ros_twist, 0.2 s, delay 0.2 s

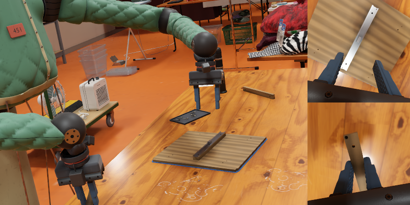R 555 -398 84, 0 12 -99, 94 34 4, 20. L 719 155 147, 0 -23 -97, -100 -8 2, 56. Camera 1191 -1274 635, -41 87 -29, 91 38 -15

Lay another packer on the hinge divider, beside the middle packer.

right_twist: {linear: {x: 0.039, y: 0.066, z: 0.091}, angular: {x: 0.42, y: 0.16, z: -0.54}}
right_gripper: {position: 0.000}
left_twist: {linear: {x: -0.037, y: -0.036, z: 0.019}, angular: {x: -0.46, y: 0.21, z: 0.49}}
left_gripper: {position: 0.056}
